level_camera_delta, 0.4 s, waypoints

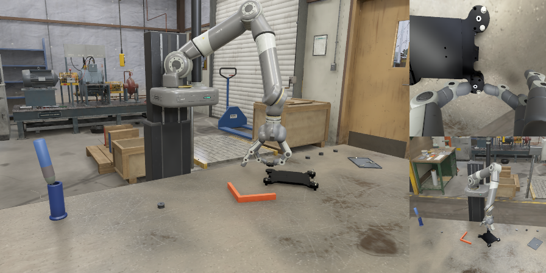R 273 384 1185, -1 100 2, -96 -2 27, 23, tips 0 -25 158, 30 105 171, 0 21 159, -30 105 171. Base. Camera 426, 0 22 98, 100 0 0

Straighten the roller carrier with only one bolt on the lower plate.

R500507499500501500485t500502499i500500500m500497499r500500500 B500500500
